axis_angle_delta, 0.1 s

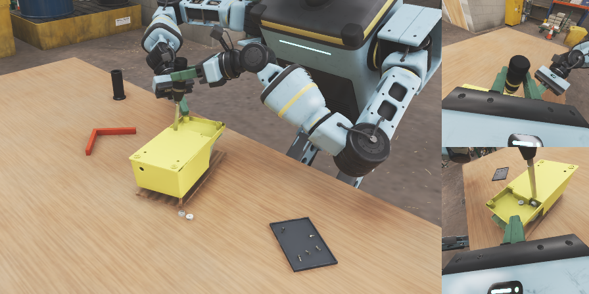R 455 -190 128, 29 83 -48, 95 -32 1, 0. L 514 -132 267, 44 -85 -29, -90 -44 -8, 33. Base. Camera 1160 668 656, -61 -61 -51, -71 70 0

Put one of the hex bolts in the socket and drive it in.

right position: -0.1 -0.2 -1.6; rotation: -0.80 0.60 0.02 2.4
left position: -0.3 0.3 -0.3; rotation: 0.54 -0.58 -0.61 0.6; gripper: 2.2
base: 0.0 0.0 0.0
